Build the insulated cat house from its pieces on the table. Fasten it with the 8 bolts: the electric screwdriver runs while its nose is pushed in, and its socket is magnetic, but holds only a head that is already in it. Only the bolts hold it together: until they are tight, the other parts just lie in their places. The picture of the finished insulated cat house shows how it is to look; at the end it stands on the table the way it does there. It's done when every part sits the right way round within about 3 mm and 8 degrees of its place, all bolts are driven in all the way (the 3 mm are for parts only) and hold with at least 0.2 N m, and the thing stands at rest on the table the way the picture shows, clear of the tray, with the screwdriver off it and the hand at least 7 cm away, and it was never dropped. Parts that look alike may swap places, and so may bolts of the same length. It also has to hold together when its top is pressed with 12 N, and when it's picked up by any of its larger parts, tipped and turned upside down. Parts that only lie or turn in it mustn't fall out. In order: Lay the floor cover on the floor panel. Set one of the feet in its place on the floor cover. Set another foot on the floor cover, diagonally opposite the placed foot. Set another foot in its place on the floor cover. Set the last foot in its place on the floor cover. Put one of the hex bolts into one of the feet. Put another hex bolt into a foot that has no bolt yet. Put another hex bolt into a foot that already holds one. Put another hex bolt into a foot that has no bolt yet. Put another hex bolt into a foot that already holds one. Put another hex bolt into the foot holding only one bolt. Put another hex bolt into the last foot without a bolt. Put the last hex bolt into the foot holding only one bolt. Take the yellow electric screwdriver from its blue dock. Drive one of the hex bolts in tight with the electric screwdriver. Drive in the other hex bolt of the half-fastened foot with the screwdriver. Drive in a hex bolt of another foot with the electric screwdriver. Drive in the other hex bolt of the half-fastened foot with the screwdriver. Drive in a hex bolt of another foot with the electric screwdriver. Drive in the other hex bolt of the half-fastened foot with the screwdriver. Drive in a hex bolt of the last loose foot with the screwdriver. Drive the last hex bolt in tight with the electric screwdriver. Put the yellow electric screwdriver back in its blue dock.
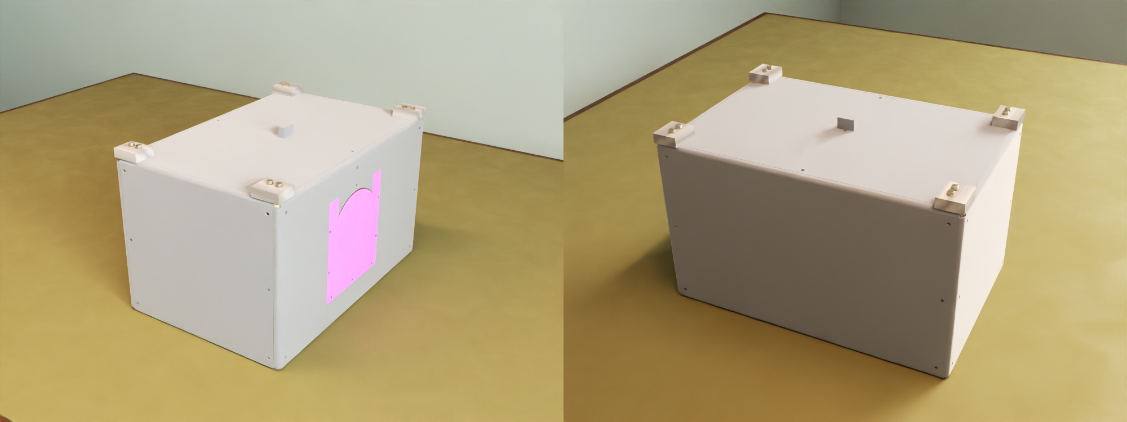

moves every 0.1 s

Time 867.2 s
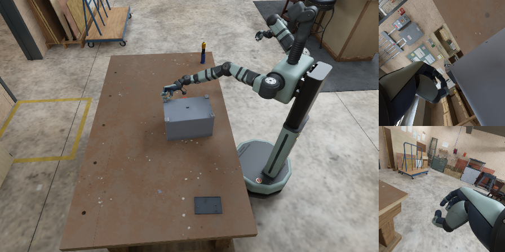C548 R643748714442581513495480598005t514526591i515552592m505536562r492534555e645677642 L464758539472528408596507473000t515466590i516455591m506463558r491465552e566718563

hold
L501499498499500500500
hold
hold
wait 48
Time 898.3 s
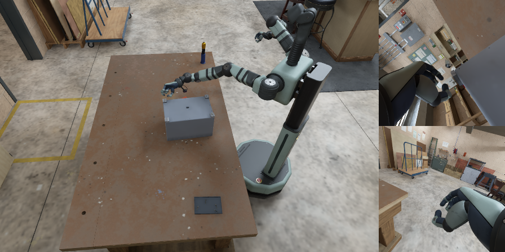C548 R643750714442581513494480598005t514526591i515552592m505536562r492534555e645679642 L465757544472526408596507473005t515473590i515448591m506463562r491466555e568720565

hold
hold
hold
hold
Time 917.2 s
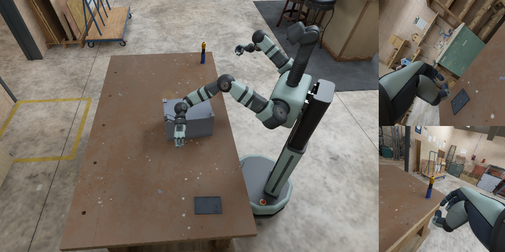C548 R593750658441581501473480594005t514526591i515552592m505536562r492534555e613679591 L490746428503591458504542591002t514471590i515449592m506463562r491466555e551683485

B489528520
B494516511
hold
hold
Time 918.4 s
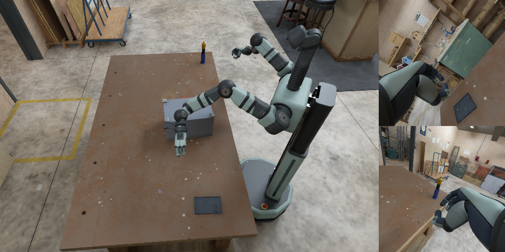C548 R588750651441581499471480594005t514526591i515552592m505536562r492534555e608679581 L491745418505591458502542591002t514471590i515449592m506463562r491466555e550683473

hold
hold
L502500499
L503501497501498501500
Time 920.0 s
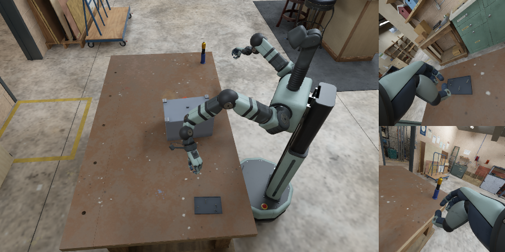C548 R588750651441581499471480593005t514526591i515552592m505536562r492534555e608679581 L510760403493598479439512578002t514471590i515449592m506463562r491466555e548677447

L520521484506482506500
L518521484506482505500
L518522484507482504500
L518524484506482503500
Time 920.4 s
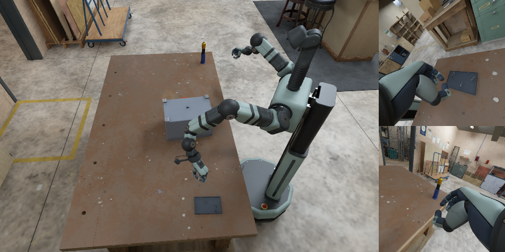C548 R588750651441581499471480593005t514526591i515552592m505536562r492534555e608679581 L517770397491599486420501560002t514471590i515449592m506463562r491466555e548679433

L517525485506482502500
L515527487506482500500
L514531488506481499500
L512536489506482498500
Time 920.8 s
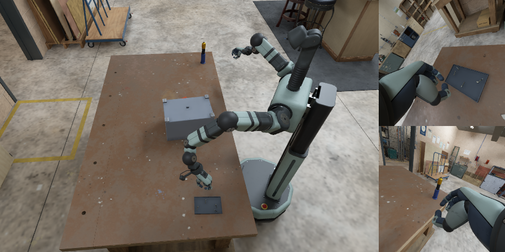C548 R588750651441581499471480593005t514526591i515552592m505536562r492534555e608679581 L522780392494599491408498540002t514471590i515449592m506463562r491466555e547687423

L511540490506483498500
L508538491506485497500
L505533493505487497500
L504525496503491498500
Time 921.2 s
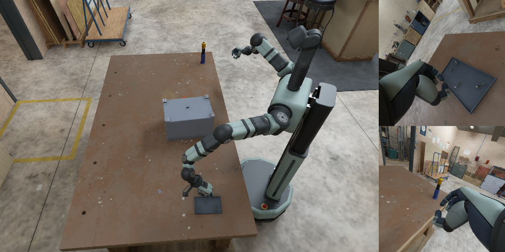C548 R588750651441581499471480593005t514526591i515552592m505536562r492534555e608679581 L525798388500600499401500516002t514471590i515449592m506463562r491466555e544703419

L503517498502495499500
L502507500
L502501500
hold
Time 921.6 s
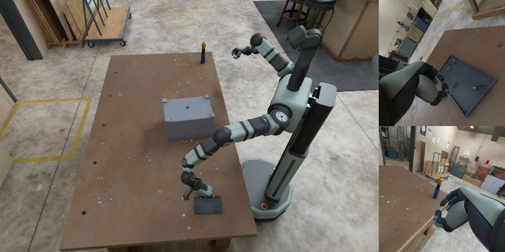C548 R588750651441581499471480593005t514526591i515552592m505536562r492534555e608679581 L526801388500600500401500514002t514471590i515449592m506463562r491466555e543708418

hold
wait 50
L501500500
L502503500500499500500
L502507501
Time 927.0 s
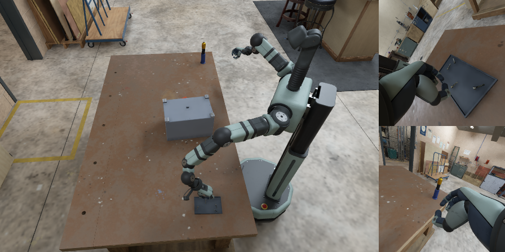C548 R588750651441581499471480593005t514526591i515552592m505536562r492534555e608679581 L526802388500600500401500513002t514471590i515449592m506463562r491466555e543709418

L502512501500498500500
L502515501500497501500
L503516501
L503514501500498500500
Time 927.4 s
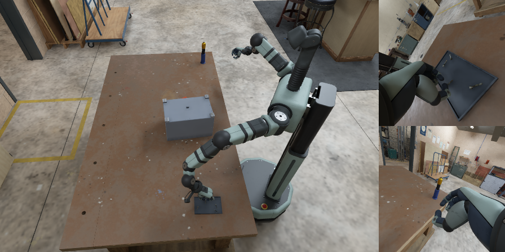C548 R588750651441581499471480593005t514526591i515552592m505536562r492534555e608679581 L527809388500600500400500510002t514471590i515449592m506463562r491466555e543714418

L502510502
L501506502
hold
hold
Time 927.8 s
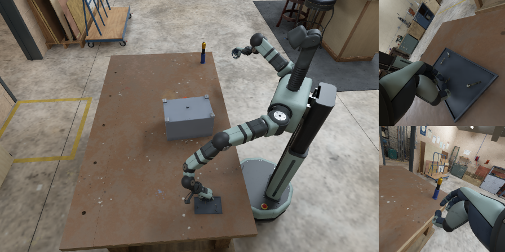C548 R588750651441581499471480593005t514526591i515552592m505536562r492534555e608679581 L527811389501600500400501509002t514471590i515449592m506463562r491466555e543717419

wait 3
L501499500
hold
hold
L502500500
L502501500
L502502499
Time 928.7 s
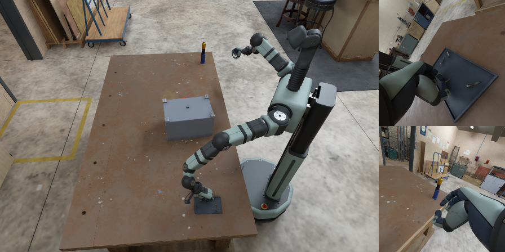C548 R588750651441581499471480593005t514526591i515552592m505536562r492534555e608679581 L527811389500600500400500509002t514471590i515449592m506463562r491466555e543717418

L501502499
L501502500
L501499500
hold
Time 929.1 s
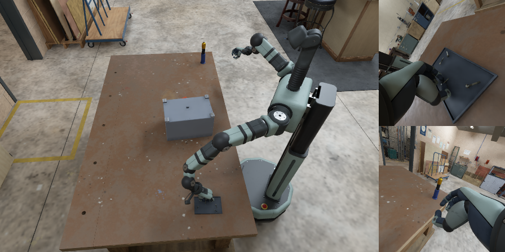C548 R588750651441581499471480593005t514526591i515552592m505536562r492534555e608679581 L527812388500600500400500509002t514471590i515449591m506463562r491466555e543718418

L501499500
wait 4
Li500500501
hold
L501500500
L501501500
hold
Lt500499500i500501500
L500501500500500501500t500496500i500504500
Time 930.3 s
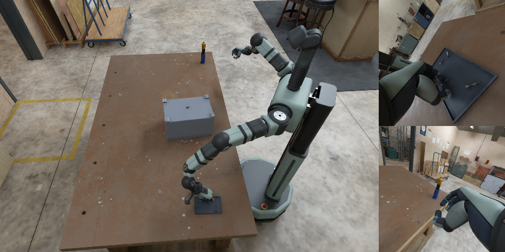C548 R588750651441581499471480593005t514526591i515552592m505536562r492534555e608679581 L527812388501600500400501509002t514471591i515450592m506463562r491466555e543718419

Lt500495500i500505500
L501501500
Lt500497500i500504500
Lt500497500i500504500
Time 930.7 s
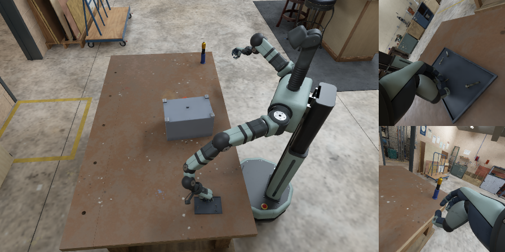C548 R588750651441581499471480593005t514526591i515552592m505536562r492534555e608679581 L527812388500600500400500509000t514467591i516455591m506463562r491466555e543718418

Lt500500499i500501500
L501502500t501498498i501502499m500500498r500500498
Lm500500497
Lt501496498i500503499r500500498
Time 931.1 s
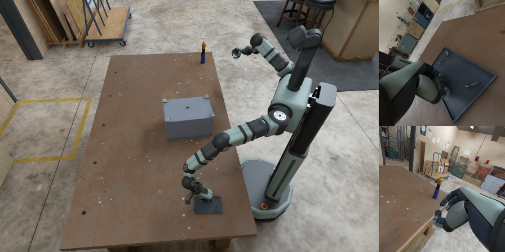C548 R588750651441581499471480593005t514526591i515552592m505536562r492534555e608679581 L527812388500600500400500509000t514467590i516456591m506463560r491466554e543718418

L501501500m500500497r500500498
Lr500500498
Lm500500497r500500498
Lr500500498
Lm500500498r500500498
